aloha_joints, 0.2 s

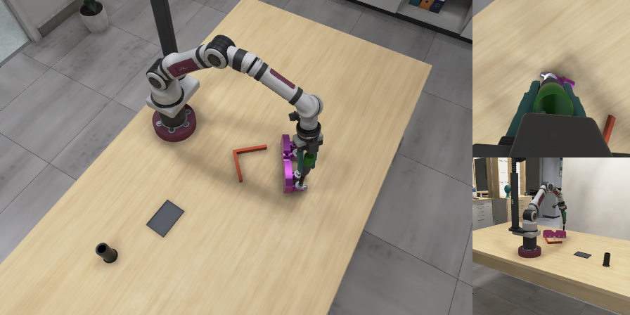R joints -4 44 68 -30 67 31, 551 -7 175, 21 -16 -96, -64 -77 -2, 32. Camera 629 -577 1158, -25 43 -87, 86 51 0
[-0.063, 0.767, 1.186, -0.527, 1.165, 0.542, 0.40]

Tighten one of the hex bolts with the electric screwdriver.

[-0.066, 0.775, 1.182, -0.541, 1.173, 0.548, 0.00]
